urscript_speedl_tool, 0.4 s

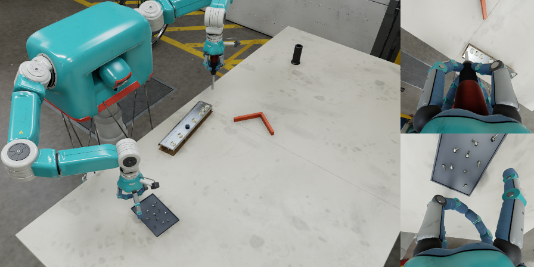R -224 1030 743, -5 100 -3, -91 -6 -41, 0, tips 0 -8 107, 79 0 120, 0 4 105, -82 0 119. L 57 857 1261, 0 100 0, 69 0 -72, 22, tips 0 19 120, 18 0 120, 0 -17 120, -18 0 120. Base. Camera 1091, 0 70 71, 100 0 0

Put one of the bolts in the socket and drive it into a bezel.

speedl(in_tool([0.049, -0.052, 0.055, -0.02, 0.00, -0.57]), a=5) # right
rq_move(255) # right
set_thumb([0.000, 0.007, -0.001]) # right
set_index([-0.009, 0.000, 0.005]) # right
set_middle([0.000, -0.011, -0.004]) # right
set_ring([0.008, 0.000, 0.003]) # right
speedl(in_tool([0.000, 0.000, 0.000, 0.00, 0.00, 0.00]), a=5) # left
rq_move(240) # left
set_thumb([0.000, 0.000, 0.000]) # left
set_index([0.000, 0.000, -0.003]) # left
set_middle([0.000, 0.000, 0.000]) # left
set_ring([0.000, 0.000, -0.002]) # left
set_base([0.000, 0.000, 0.000])
